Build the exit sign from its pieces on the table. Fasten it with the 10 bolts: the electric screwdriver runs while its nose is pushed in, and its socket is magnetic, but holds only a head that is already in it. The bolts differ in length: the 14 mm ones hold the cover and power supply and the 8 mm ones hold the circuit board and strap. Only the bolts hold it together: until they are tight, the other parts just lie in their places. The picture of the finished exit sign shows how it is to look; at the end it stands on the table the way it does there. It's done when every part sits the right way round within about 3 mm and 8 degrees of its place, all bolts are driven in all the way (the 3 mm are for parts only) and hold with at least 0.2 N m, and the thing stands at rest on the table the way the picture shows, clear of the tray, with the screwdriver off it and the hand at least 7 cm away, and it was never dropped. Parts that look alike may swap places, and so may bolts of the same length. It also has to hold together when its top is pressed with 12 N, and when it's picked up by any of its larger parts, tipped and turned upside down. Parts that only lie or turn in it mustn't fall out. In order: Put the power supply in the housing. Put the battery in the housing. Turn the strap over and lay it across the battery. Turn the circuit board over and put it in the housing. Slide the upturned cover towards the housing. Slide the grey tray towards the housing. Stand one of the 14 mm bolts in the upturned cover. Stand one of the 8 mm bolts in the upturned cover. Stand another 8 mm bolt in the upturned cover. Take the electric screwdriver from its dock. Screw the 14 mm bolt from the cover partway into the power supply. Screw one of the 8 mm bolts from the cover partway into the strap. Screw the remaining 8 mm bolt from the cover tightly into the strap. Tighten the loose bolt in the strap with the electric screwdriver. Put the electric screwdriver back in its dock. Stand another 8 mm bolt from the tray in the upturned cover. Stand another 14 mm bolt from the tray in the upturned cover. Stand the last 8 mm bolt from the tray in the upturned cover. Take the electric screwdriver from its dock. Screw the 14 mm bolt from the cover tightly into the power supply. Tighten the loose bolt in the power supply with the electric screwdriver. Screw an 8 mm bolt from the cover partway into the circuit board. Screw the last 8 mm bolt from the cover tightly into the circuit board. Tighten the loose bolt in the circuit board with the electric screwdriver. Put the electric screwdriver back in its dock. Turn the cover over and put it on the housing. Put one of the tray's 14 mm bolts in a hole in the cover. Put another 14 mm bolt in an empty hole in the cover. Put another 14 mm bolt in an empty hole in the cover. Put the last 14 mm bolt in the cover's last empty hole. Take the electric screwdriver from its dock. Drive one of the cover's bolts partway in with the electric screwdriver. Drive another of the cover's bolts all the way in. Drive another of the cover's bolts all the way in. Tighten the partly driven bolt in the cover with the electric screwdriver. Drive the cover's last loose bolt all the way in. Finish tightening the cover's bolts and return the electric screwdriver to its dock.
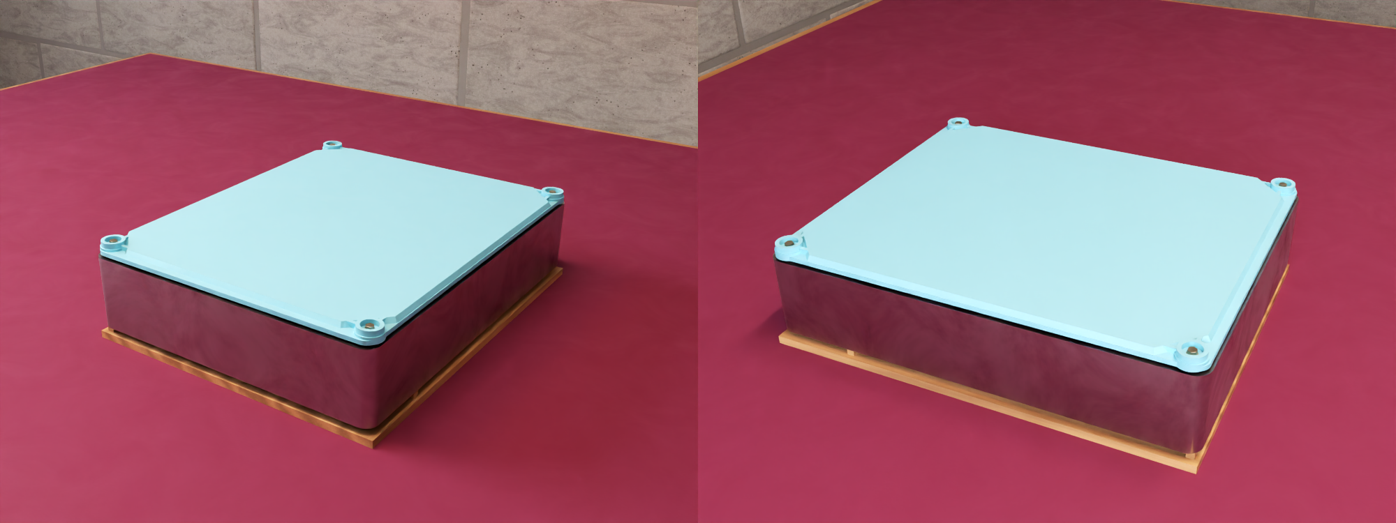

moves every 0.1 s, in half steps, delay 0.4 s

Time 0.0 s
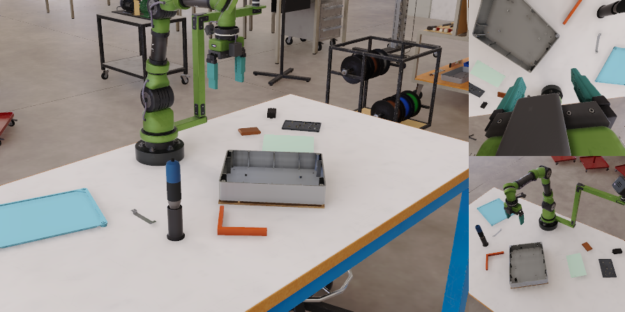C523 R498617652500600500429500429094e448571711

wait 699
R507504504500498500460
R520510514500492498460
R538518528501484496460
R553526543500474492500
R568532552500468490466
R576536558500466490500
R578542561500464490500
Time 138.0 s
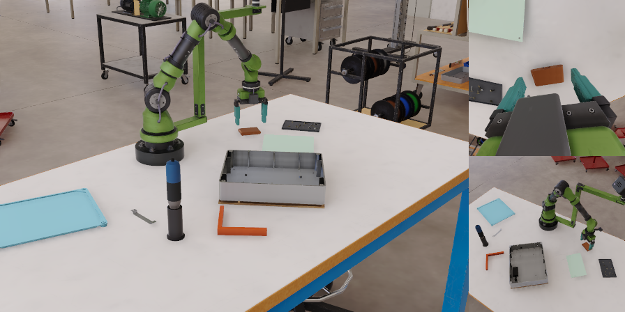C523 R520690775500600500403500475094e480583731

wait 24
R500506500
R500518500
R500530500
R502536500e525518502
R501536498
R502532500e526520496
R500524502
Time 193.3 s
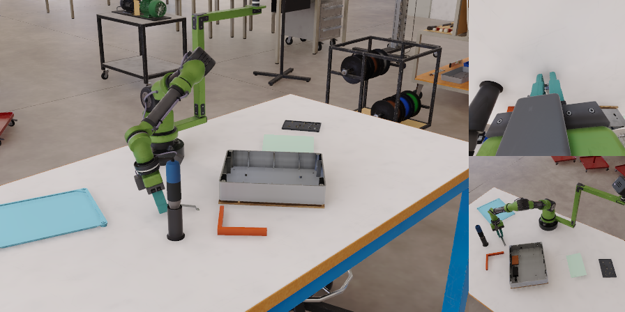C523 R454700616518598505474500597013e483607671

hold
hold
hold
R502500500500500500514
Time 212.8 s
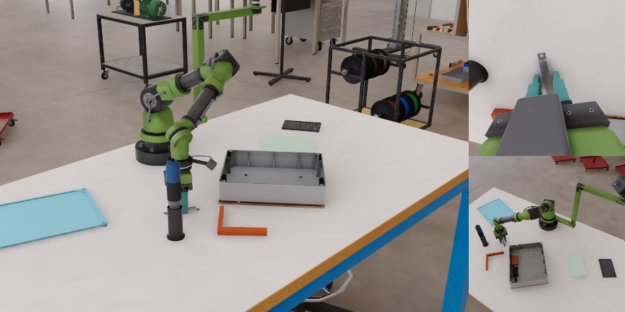C523 R466701619500600500474500597026e496610683

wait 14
R500500500500500500497
hold
hold
hold
R500500500500500500497
hold
R500500500500500500497
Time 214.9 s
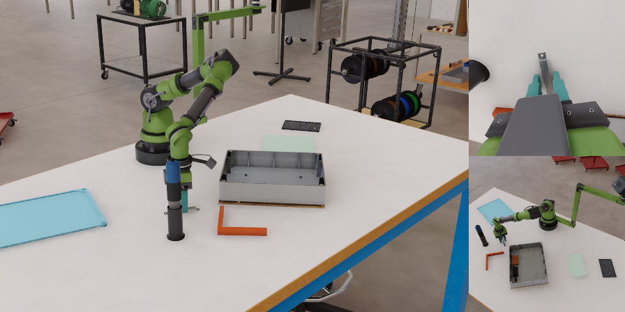C523 R466701619500600500474500597024e496610683

hold
R500500500500500500497
hold
R500500500500500500497
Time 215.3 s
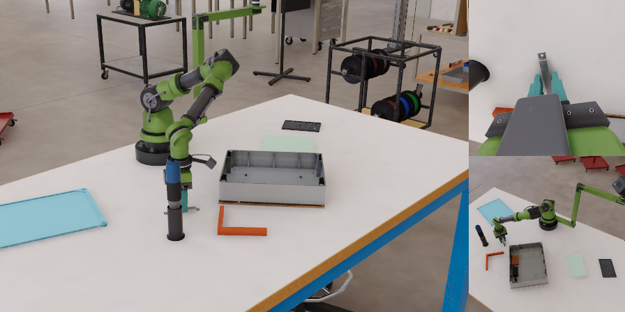C523 R466701619500600500474500597018e496610683

hold
R500500500500500500497
hold
hold
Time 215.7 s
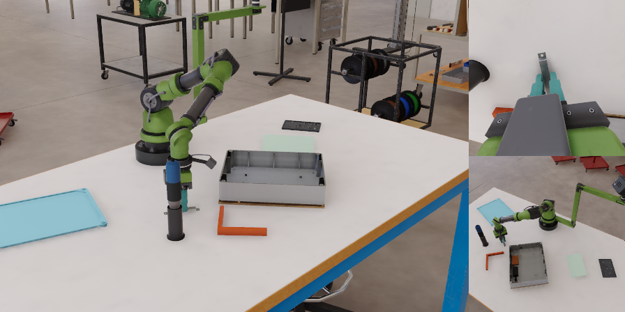C523 R466701619500600500474500597013e496610683

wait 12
R500494500
R500478500
R502456500
R500432500
R510418506
R532418513500506500500
R558438521500512500500e514484550
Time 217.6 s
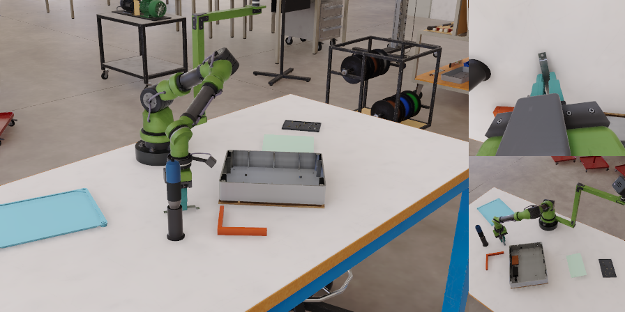C523 R466697619500600500474500597013e495607685

R584468531502516500500
R598492538502518501500
R601500537500520502500
R601500537500520500500
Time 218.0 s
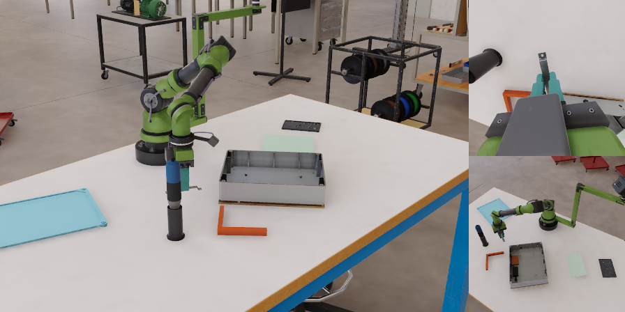C523 R471680621500600499477501597013e494600694

R604500541500518498500e533530552
R604500539500518500500
R599502536500518500500
R583508529501516498500
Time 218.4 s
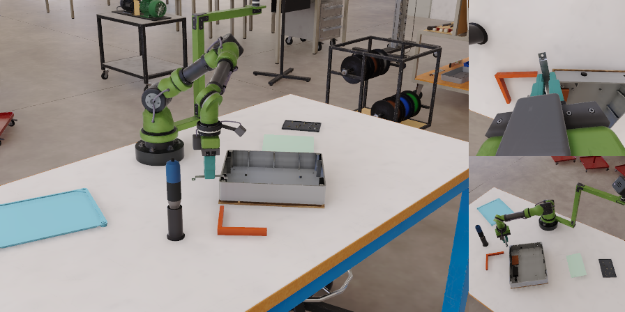C523 R492678629499600500491500600013e502604706

R556518520501512498500
R531532509500506500500
R511548504
R500556500
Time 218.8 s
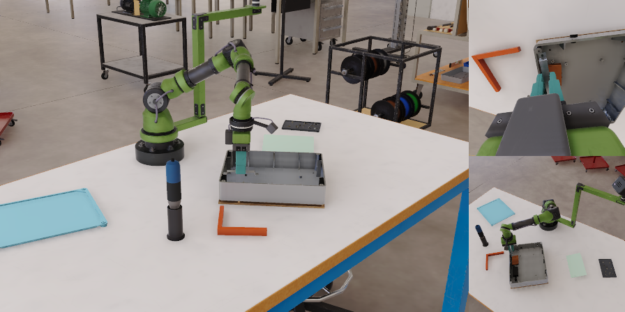C523 R514678637499600500504501600013e507611714

R498550499
R500532498
R498514499
hold
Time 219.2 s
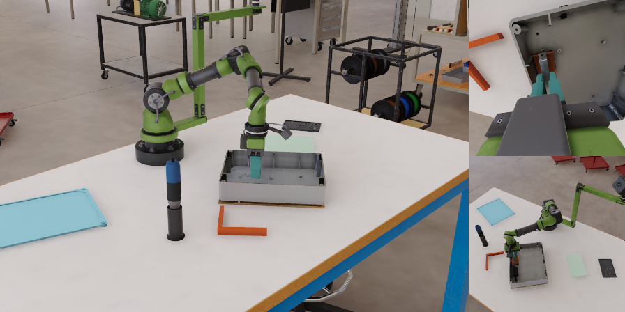C523 R519686639499600500509500600013e510617715

R500500500
hold
hold
hold
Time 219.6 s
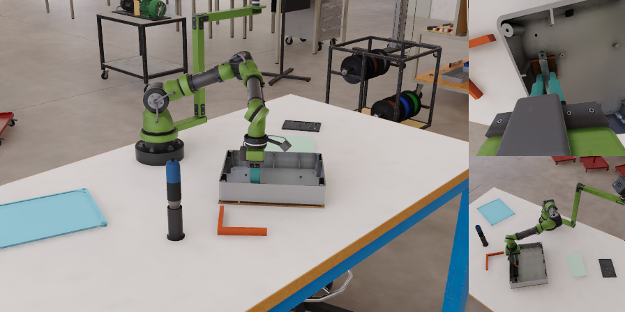C523 R519692639499600500509500600013e511619714

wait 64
R500504500
R500510498500500502500
R500512498
R502510500500500502500
Re505512503
R500502500
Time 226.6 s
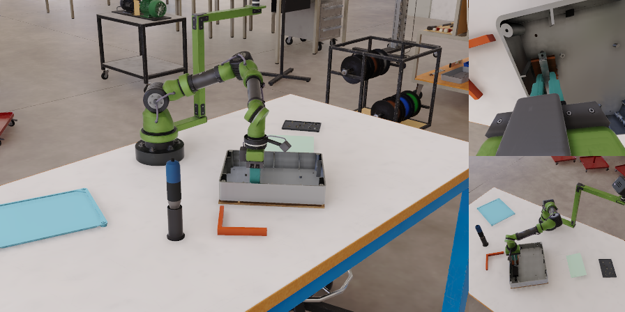C523 R519693639499600500508500600013e511620714

hold
hold
hold
hold
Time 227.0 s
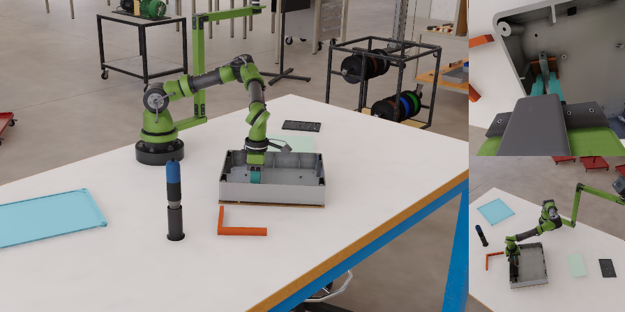C523 R519695638498600500508500600013e512622714

hold
R500502500
hold
hold
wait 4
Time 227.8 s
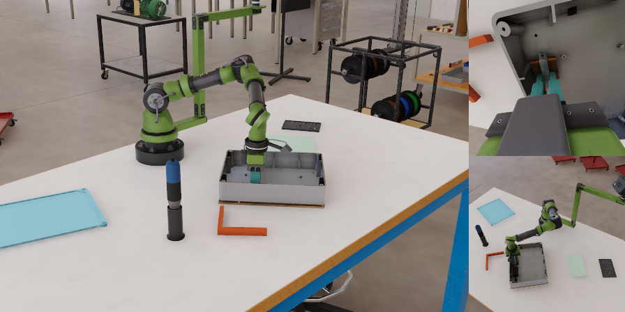C523 R519695639498600500508500600013e512622714

hold
hold
hold
hold
hold
hold
hold
hold
R500500500500500500507
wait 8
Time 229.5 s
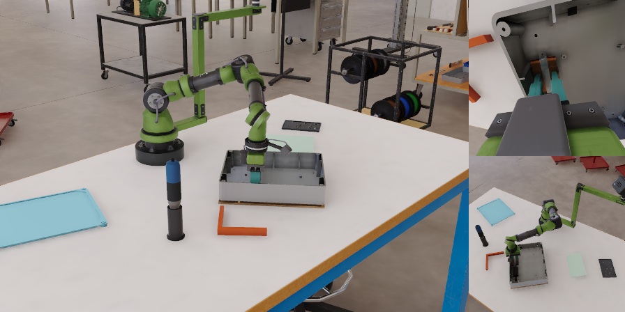C523 R519695639498600500508500600020e512622714

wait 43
R500494500
R500482500
R500462500
R500442500500500500510
R500436502
R501440504500496502500
R513458521499482506500
R532484546498462511500
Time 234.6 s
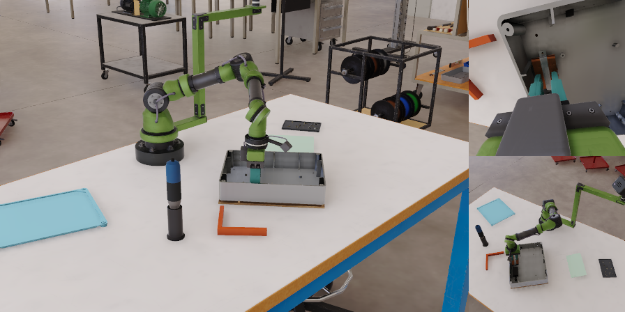C523 R519689639498600500508500600020e510617715

R543498568499446515500
R546498580498438517500e495496565
R546498581498436519500
R546500580498436519500e484486553
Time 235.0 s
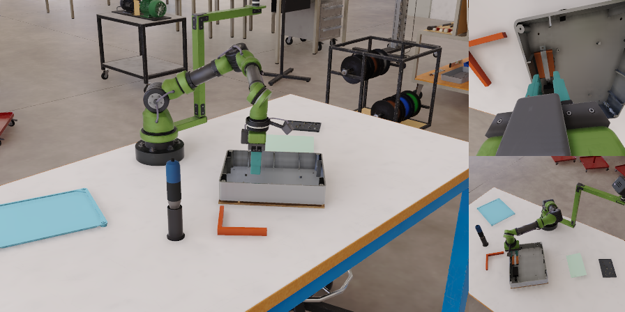C523 R521678642495600499499501600030e508612719

R545500578500438518500e473466535
R544500580500438518500e462448515
R538498583498438519500e457440502
R534496589499436521500e460448497
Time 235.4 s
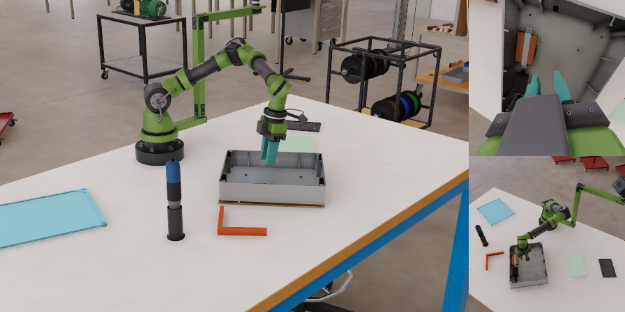C523 R531678659484598493455499589030e506610733

R530496592499436521500e468462497
R529498594499438521500e480476501
R523498595499440523500e486488503
R518498594500440525500e493494506
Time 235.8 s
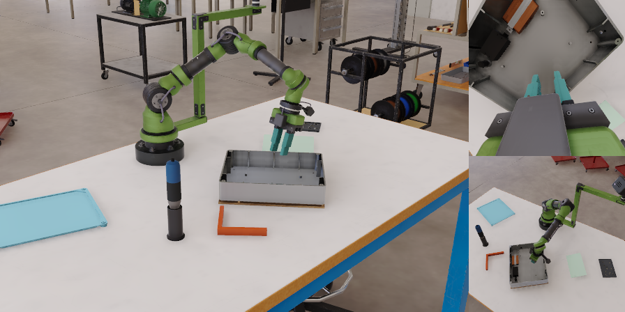C523 R540678677475595483420490559030e497598735

R512498594498438525500e496498507
R509498597498438525500
R505498598498440527500
R500500597497440530500
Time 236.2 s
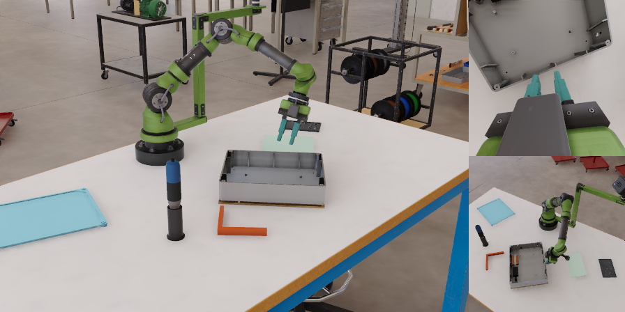C523 R546677697471591469405475516030e494595735

R494500594495442530500
R490500595494442528500
R483500594495442530500
R477498592493442530500e514520509
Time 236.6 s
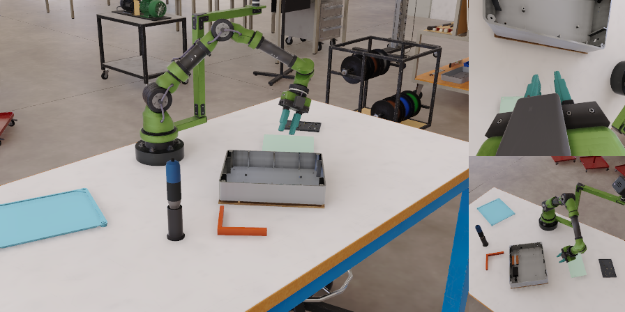C523 R548677718472584454414457474030e494596739

R474496590491442531500e519526510
R479496591491442531500e522536515
R482516580492450529500e525546521
R486546561495462522500e529554520
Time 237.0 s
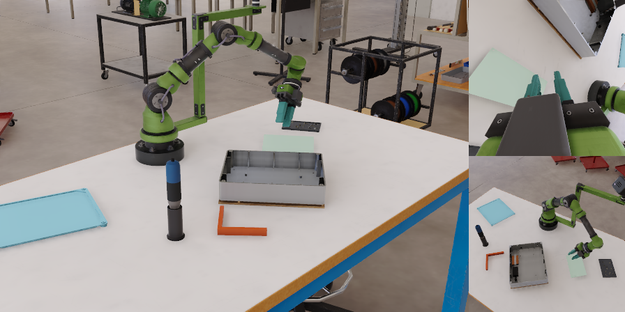C523 R545677739478576439445438444030e496600742

R490568537497476513500e533560509
R496574517e536560496
R499562504e530554489
R500544500500500500500e521540487
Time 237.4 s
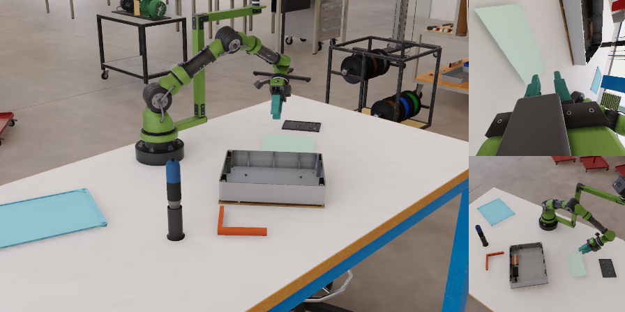C523 R540679757489568428484427434030e501609746

R502524500
hold
R500502500
hold
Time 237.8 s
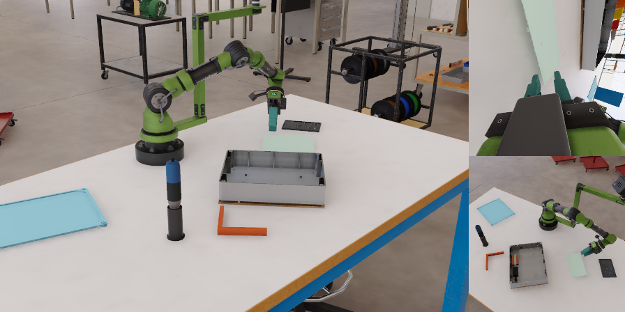C523 R540693761491567426492425434030e508620744

hold
hold
hold
hold
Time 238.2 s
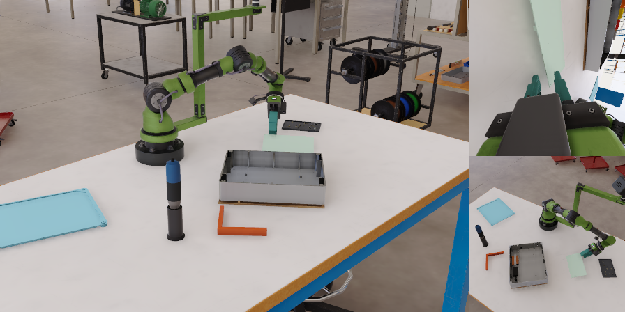C523 R540695761491567426492426434030e508621744

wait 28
R500504498
R499512496
R497516488
R499508478
R499496469
R498486467e504484464
R497478470
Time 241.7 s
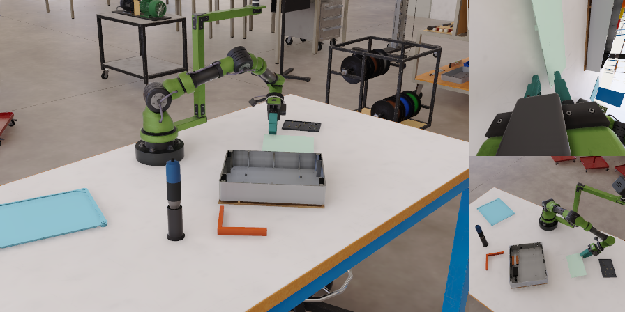C523 R539697760491567426492426434030e509622743

R495466472
R495460472
R495460472
R496468476500500500495
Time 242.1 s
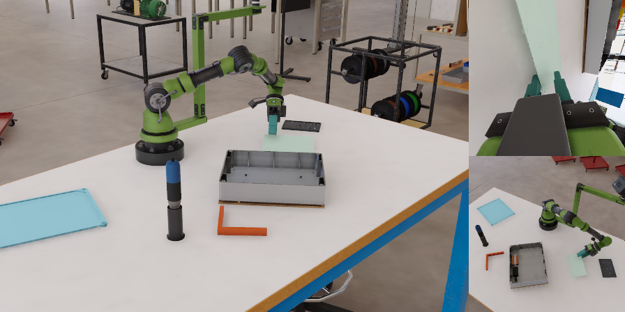C523 R539694753491567426492426434030e509618736

R498482484
hold
R500502500500500500495
R500506502
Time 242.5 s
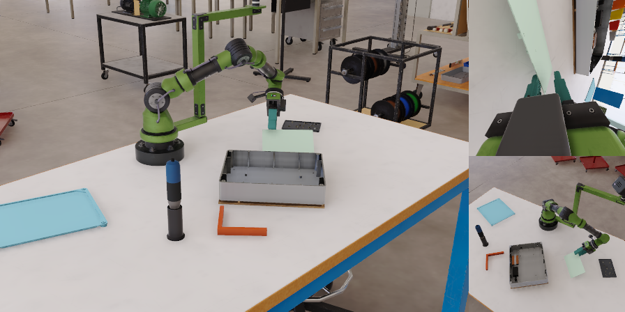C523 R538686747492567426492426433030e507611731

R500504502500500500495
R500502500
R500500500498500500495
hold
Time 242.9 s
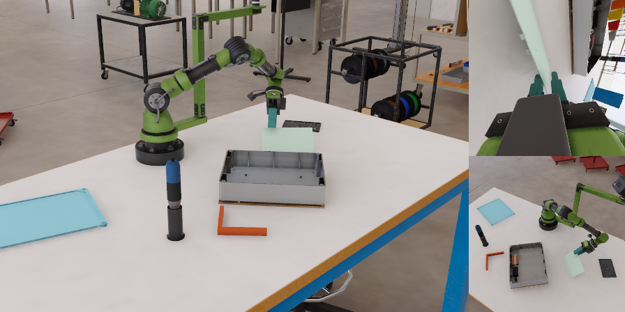C523 R538686747492567426492426433020e506611731

R500500500500500500497
hold
R500500500500500500497
hold
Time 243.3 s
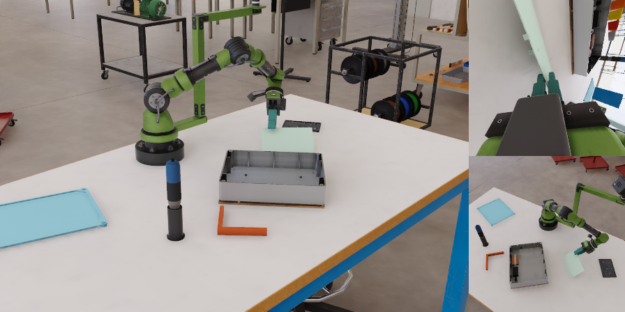C523 R538686747492567426492425434010e507611731

hold
hold
hold
R500500500502500500505
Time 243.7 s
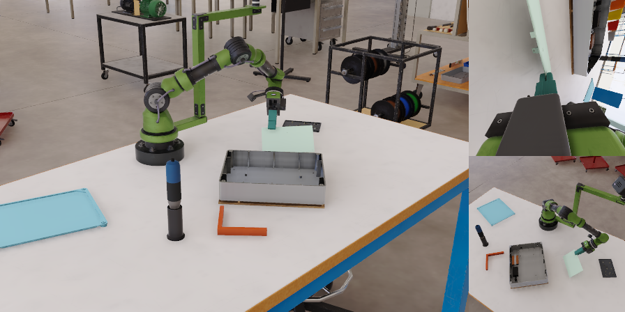C523 R538686747492566426492425434001e507611731

hold
hold
hold
hold
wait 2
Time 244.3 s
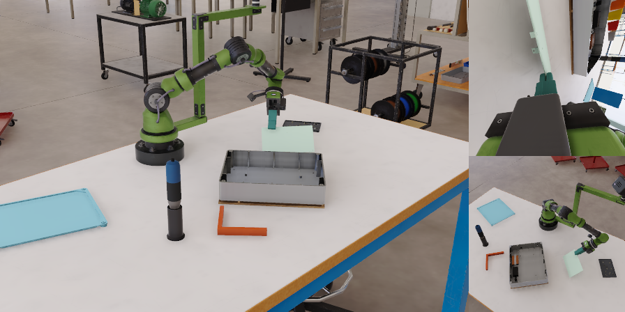C523 R538686747492567426492426434001e506611731

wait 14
R500488500
R500470500
R498446499
R496428499502502500500e474458494
R494432491517506494500
R493450479540510486500
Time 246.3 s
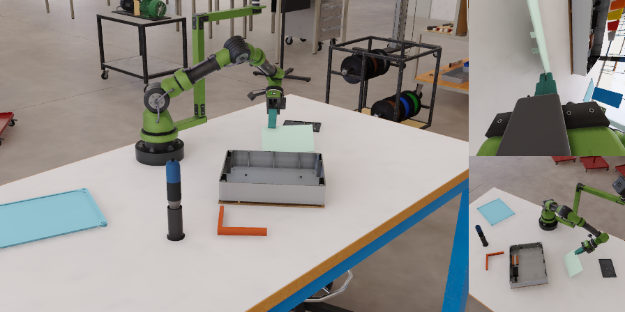C523 R538683747492567426492426433001e505609731

R491478471557514480500e454450375
R491500469566516476500e431448375
R489508470570518475500e407444386
R489506472570518475500e389444407
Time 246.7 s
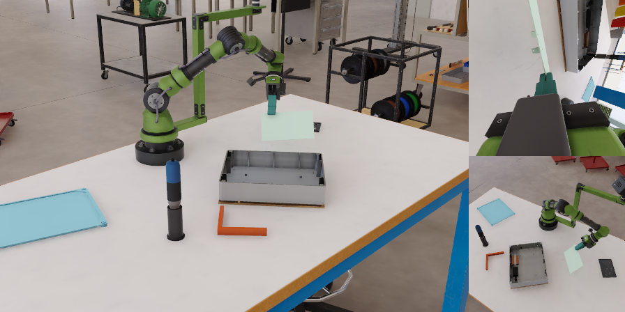C523 R537670744493578437486437424001e499599720

R489502472568516475500e382452427
R491500471566516476500e385466439
R493498471566516476500e393484441
R495494470566518474500e403510422
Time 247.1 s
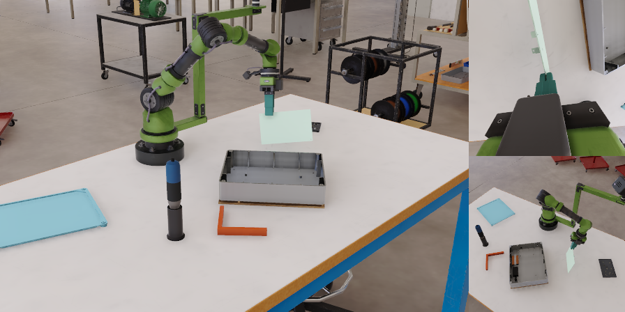C523 R534671738504599483468486406001e480587696

R495492468567518472500
R491494469569518471500
R492510475558516476500
R499546486534510486500
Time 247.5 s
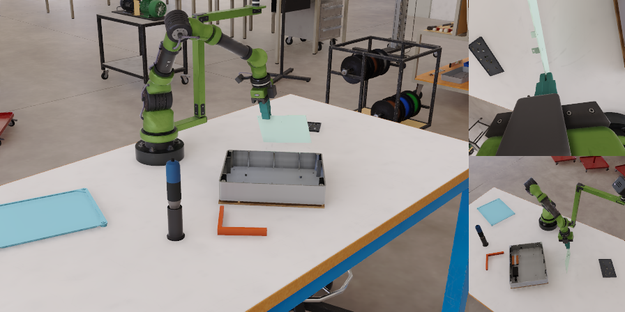C523 R532670732523593530459537417001e457583681

R499570496513504495500
R498566499
R495548497
R497534497
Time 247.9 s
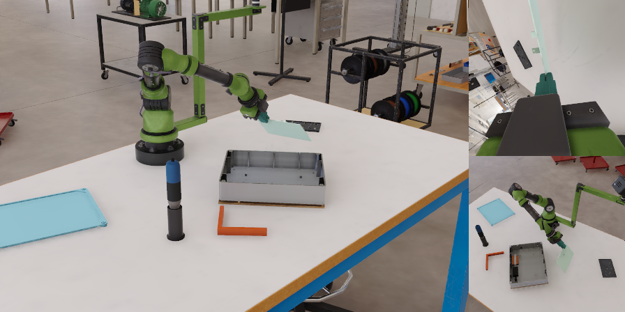C523 R531674727542568560461573444001e445603657

R500522498
R500514498
R500510502
hold
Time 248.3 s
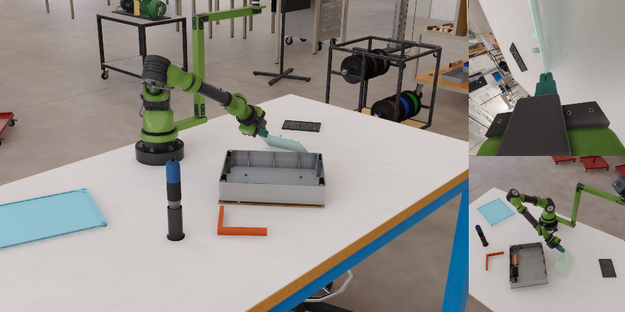C523 R530685727543567561462574445001e449608654

R499506502
hold
hold
hold
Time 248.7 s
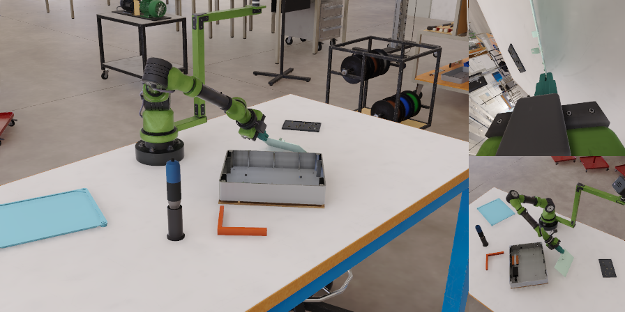C523 R530686726543567561462575445002e449609654

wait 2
R500500502498498500524
R503496503
R501494504
R498500500497500503500
R495512495495500503500
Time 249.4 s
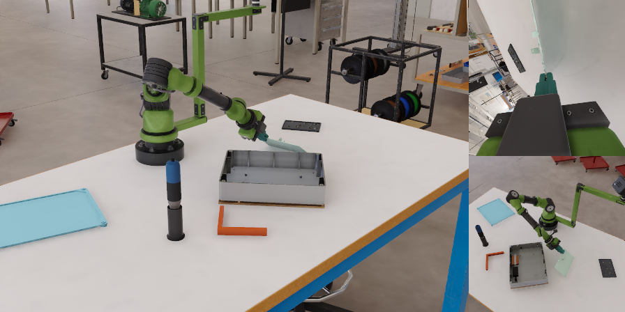C523 R530687726543566561462575445002e449610654

R491522488493500506500
R490530482489500507500
R489536480484500510500
R488538482481500515500
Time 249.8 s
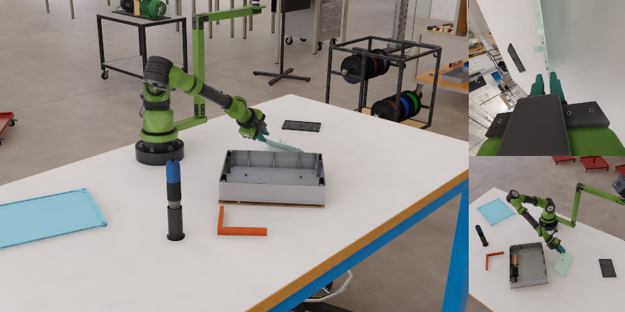C523 R530687726542568560461573444026e450608655

R488534484476500518500
R490526486475500516500
R493516489479500513500
R494510491484500512500
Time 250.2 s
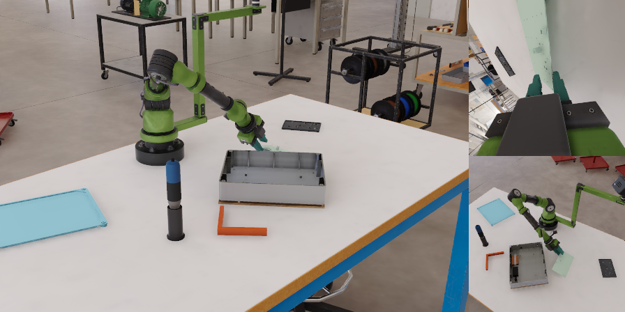C523 R527694723536577552456564437026e455602660

R492504492
R494500493
hold
hold
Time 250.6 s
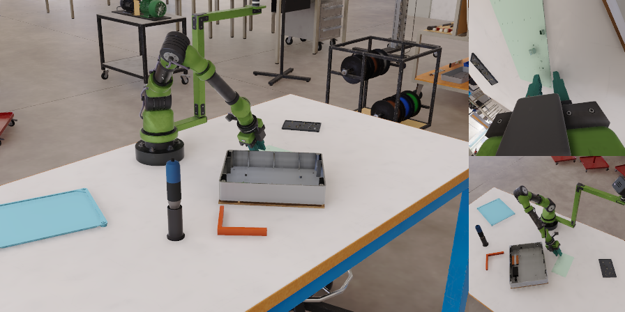C523 R526699720527588539450548428026e462593670

hold
hold
hold
hold
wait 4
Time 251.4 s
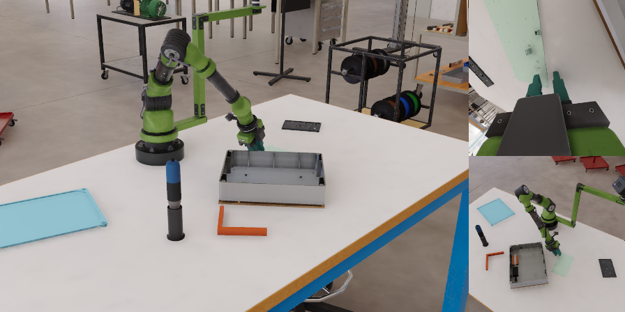C523 R525699719527588539450547428026e461593670

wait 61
R498496499
R495484497
R499472494496500501495
R505460486491502506500
R517462486484504512500e502474534
R540480495472504521500
R556494503463506527505e590486575
R558496503463506527505
